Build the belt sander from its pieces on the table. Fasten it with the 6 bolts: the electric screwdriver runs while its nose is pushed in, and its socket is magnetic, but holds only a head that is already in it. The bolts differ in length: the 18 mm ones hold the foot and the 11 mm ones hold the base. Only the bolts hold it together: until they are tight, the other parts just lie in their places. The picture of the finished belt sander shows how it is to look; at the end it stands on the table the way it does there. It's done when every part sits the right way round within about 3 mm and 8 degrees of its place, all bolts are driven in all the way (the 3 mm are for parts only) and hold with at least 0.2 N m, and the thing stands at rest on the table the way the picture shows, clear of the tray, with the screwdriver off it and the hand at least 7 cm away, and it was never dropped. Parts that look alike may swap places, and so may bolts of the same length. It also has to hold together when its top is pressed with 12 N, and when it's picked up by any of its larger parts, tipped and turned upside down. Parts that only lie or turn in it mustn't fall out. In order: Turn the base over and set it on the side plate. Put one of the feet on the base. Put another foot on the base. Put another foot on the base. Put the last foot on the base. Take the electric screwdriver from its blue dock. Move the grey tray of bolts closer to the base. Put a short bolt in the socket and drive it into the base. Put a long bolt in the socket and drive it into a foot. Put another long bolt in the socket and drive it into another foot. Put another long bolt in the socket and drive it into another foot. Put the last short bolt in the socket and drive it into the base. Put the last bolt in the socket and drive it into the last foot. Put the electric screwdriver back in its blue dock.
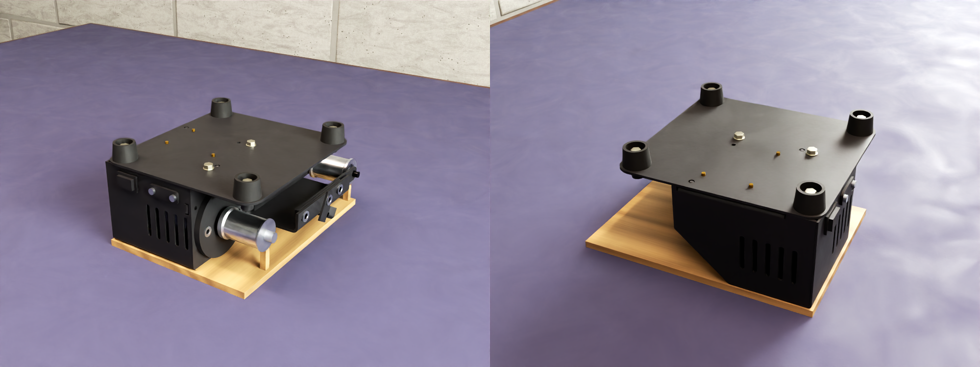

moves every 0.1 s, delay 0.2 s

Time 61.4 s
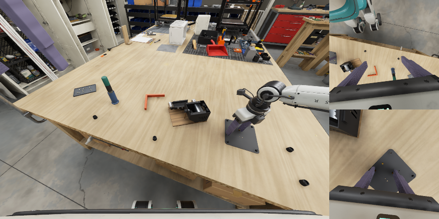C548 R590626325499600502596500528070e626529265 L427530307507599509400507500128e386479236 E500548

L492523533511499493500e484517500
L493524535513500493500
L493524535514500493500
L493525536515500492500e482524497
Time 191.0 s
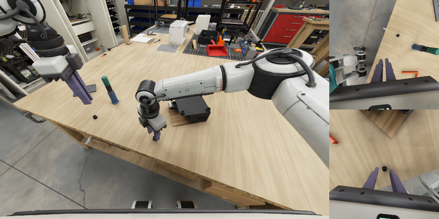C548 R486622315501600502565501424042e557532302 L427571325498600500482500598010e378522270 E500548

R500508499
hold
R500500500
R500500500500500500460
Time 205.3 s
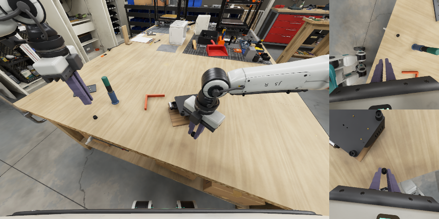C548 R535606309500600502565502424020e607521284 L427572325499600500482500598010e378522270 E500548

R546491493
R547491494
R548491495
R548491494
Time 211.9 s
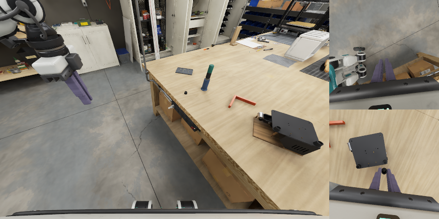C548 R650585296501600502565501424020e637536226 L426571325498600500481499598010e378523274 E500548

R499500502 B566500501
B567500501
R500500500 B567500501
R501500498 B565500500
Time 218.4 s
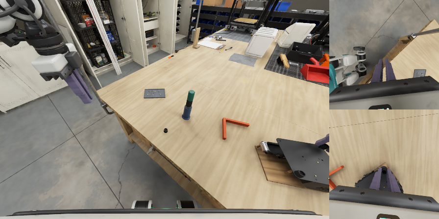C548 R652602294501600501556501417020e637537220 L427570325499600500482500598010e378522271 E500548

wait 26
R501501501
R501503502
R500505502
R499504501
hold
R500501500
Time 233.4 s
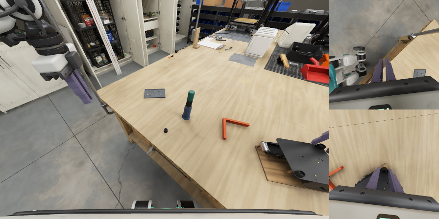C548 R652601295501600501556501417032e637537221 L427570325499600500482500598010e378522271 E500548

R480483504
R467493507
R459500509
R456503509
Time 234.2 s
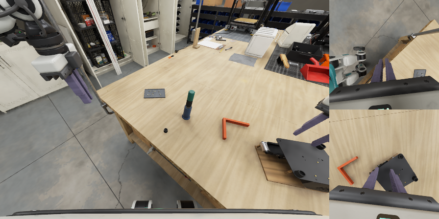C548 R623596301502600502556500417042e637535227 L427570325499600500482500598010e378522271 E500548

R453504511
R453503510e496493527
R453503509
R453503510e492492532
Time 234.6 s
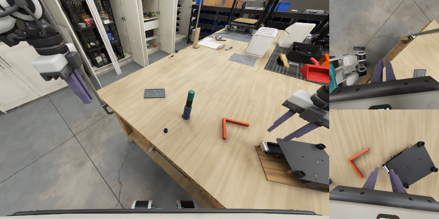C548 R605597305502600502556500417042e636533238 L427570325499600500482500598010e378521271 E500548

R453504510
R453505511
R453506510e484493537
R453505510
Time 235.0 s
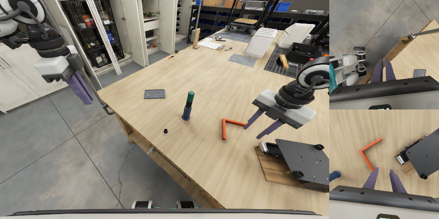C548 R584600310502600502556500417042e631532254 L427572325499600500482500598010e378522270 E500548

R455503510
R455503510
R455503509
R454503509
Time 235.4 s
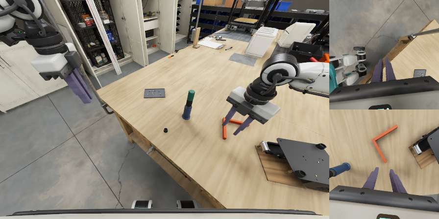C548 R564600314502600502556500417042e622528271 L427570325499600500482500598010e378521271 E500548

R453503510
R453503511e465497531
R454504511
R454504511
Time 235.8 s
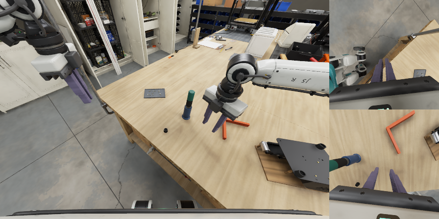C548 R540602319501600501556500417042e607527286 L427570325499600500482500598010e378521271 E500548

R454503511
R454503510
R453504509
R453506509
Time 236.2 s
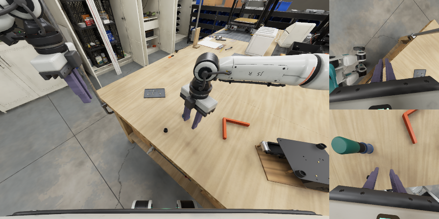C548 R520603323501600501556500417042e589527296 L427570325499600500482500598010e378521271 E500548

R459509508
R467514506
R478519505
R488522503
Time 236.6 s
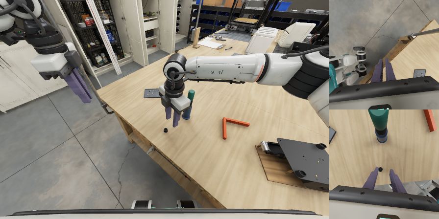C548 R503606326501600501556500417042e572530301 L427570325499600500482500598010e378521271 E500548

R496522501
R499519501
R500511501
hold
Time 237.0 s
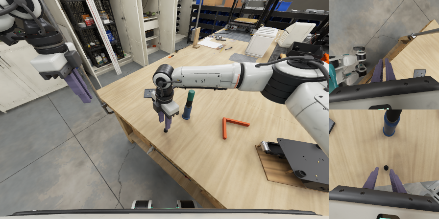C548 R499616327501600502556501417042e568536302 L427570325499600500482500598010e378521271 E500548

hold
hold
hold
hold
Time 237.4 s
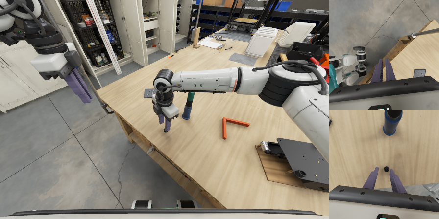C548 R499617327501600502556501417042e568536302 L427570325499600500482500598010e378521271 E500548

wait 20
R501503498
R503509494
R504515493e503503499
R502517496500501500500 Le500498500
R501514499
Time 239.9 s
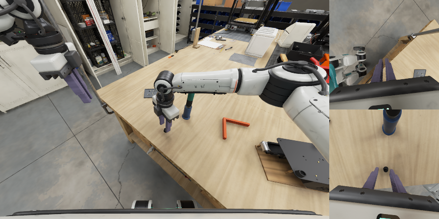C548 R500621326501600502557501418042e569537302 L427570325499600500482500598010e378521271 E500548

R501508500
R500500501
hold
R500500500500500500460
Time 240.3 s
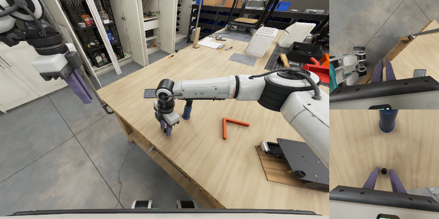C548 R500625325501600502556501417042e569540302 L427570325499600500482500598010e378521270 E500548

R500500500500500500460
R500500500500500500460
R500500500500500500468
hold
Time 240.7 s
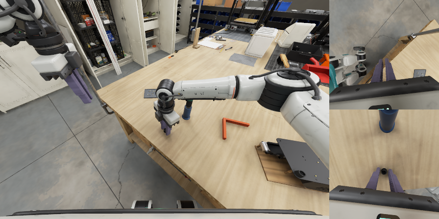C548 R500625325501600502556501417021e569540302 L427570325499600500482500598010e378521271 E500548

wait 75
R500493500
R500484499e502488500
R503473499 Le500500500
R507466500
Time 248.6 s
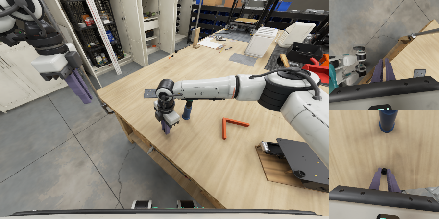C548 R500623325501600502556501417021e570538302 L427570325499600500482500598010e378521270 E500548

R516463499
R524462496
R529467494e529479491
R532472494
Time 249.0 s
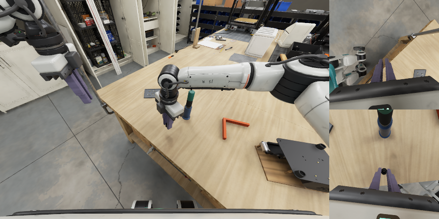C548 R505608325501600502556502417021e578530300 L427570325499600500482500598010e378521270 E500548

R537478493
R542483491
R546490490
R547495490
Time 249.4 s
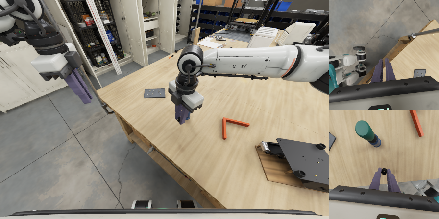C548 R523596321501600503556502417021e593524294 L427570325499600500482500598010e378521271 E500548

R549497490
R550497490
R550497490
R549497490e532501465
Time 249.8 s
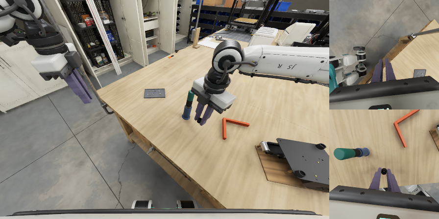C548 R544594317501600502556502417021e611524282 L427570325499600500482500598010e378521271 E500548

R548498489
R547498489
R548498490
R549499490
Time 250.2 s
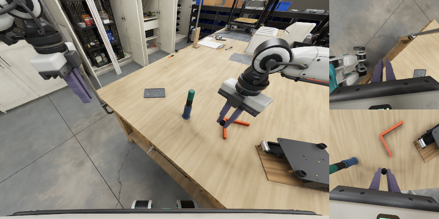C548 R566592312501600502556502417021e625526265 L427569325499600500482500598010e378521271 E500548

R549499491
R548498491e514505465
R548498491
R549498490
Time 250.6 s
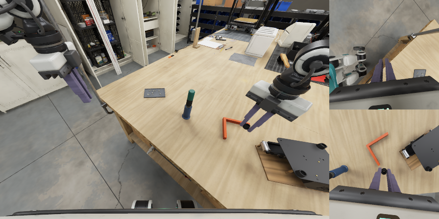C548 R585592309501600502556501417021e633530248 L427570325499600500482500598010e378521271 E500548

R548499491
R546499492
R540503493
R531508494
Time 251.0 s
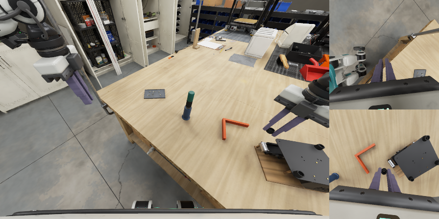C548 R606593305501600502556501417021e637534234 L427571325499600500482500598010e378522270 E500548

R520514496e501507490
R510519497
R504519498
R501515499
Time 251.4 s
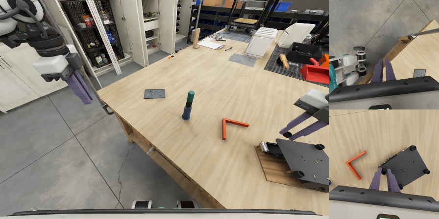C548 R618596302501600501556501417021e637535229 L427570325499600500482500598010e378522271 E500548

R499510499
hold
hold
hold
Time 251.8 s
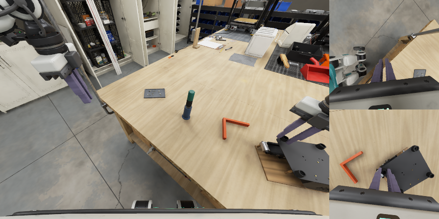C548 R618602302501600502556500417021e637535228 L427570325499600500482500598010e378521271 E500548

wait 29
R501502501
R501505501
R501506500
R501504500
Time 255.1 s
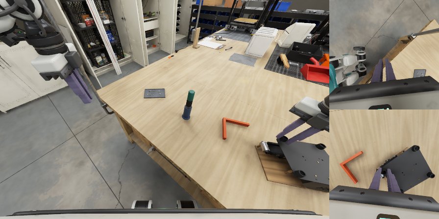C548 R619602302501600502556501417021e637535229 L427570325499600500482500598010e378521271 E500548

R501502500
R500501500
hold
hold
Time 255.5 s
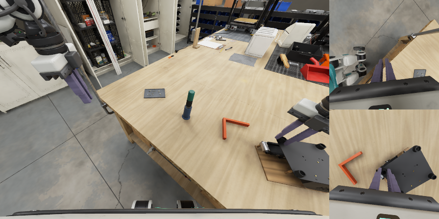C548 R619604302501600502556501417021e637535229 L427570325499600500482500598010e378521271 E500548

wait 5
R500500500500500500515
R500500500500500500511
hold
hold
hold
hold
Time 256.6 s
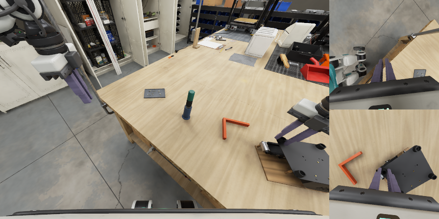C548 R619604302501600502556501417032e637535228 L427570325499600500482500598010e378521271 E500548

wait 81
R500497500
R501490500
R499482501
R496476503
R488476508500500500530
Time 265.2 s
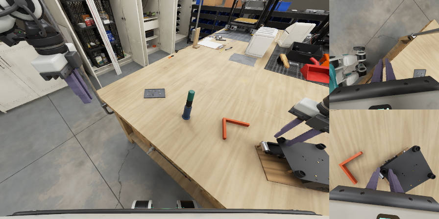C548 R619601302501600502556501417032e637535229 L427570325499600500482500598010e378521271 E500548

R478481513
R468485518499501500500e496490529
R462488520
R460489520500502500500e492488535
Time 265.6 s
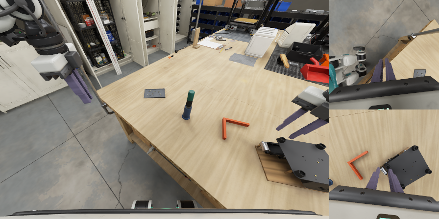C548 R609591308501600502555501417048e636533237 L427571325499600500482500598010e378522271 E500548

R459490520 Le500504500
R460489521500501501500e487488535
R461488521500501501500
R461486522501502500500
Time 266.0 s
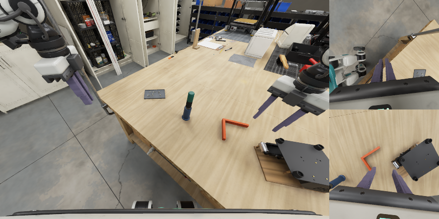C548 R592586316501600501553500415062e631528253 L427571325499600500482500598010e378522271 E500548

R460488521
R459487521500501500500
R459487521500501501500
R460488521e473487530
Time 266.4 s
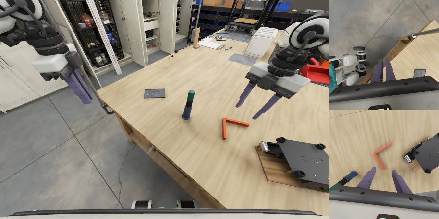C548 R576581325502600501552500414062e622523269 L427570325499600500482500598010e378522271 E500548

R460488522500501500500
R460488522501502500500
R459488521
R460487521501501501500
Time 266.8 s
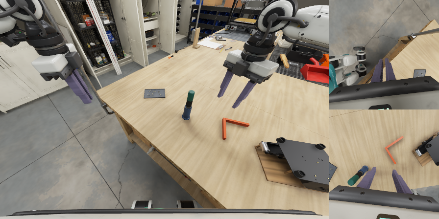C548 R558576334502600501550500413062e608518283 L427570325499600500482500598010e378522271 E500548

R459486523
R461489523500501500500
R465495521501502500500
R474503516
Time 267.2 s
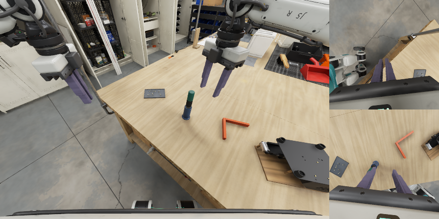C548 R540570344501600501548500413062e591514293 L427570325499600500482500598010e378522271 E500548

R485511509
R493515504
R498516502
R500512500500500500500
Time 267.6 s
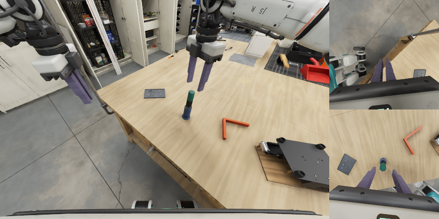C548 R530572349501600501547501412062e583516296 L427570325499600500482500598010e378522271 E500548

hold
R500501500
hold
hold
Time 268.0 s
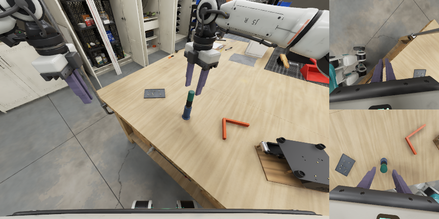C548 R530576350501600501547501412062e583517297 L427570325499600500482500598010e378522271 E500548

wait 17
R500505500
R499510500
R499516500
R499520500
R500523500
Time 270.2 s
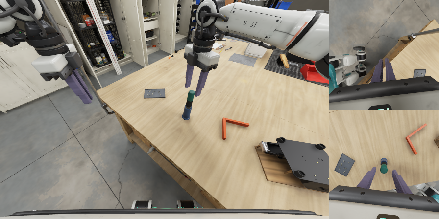C548 R530579350501600501547501412062e583519297 L427570325499600500482500598010e378522271 E500548

R500523499
R501523499
R501522500
R500522500
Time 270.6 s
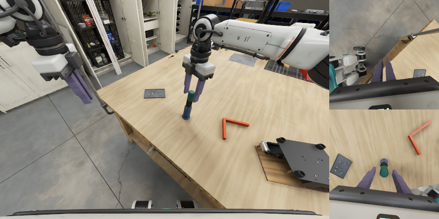C548 R530589349501600501547500412062e585524297 L427570325499600500482500598010e378522271 E500548

R499522501
R500518501
R499513500
R499507500
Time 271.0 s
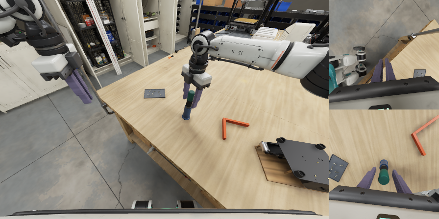C548 R530599349501600501547500412062e585528298 L427570325499600500482500598010e378522271 E500548

hold
R500500500
R500500500500500500460
R501500500500500500460
R500500500500500500460
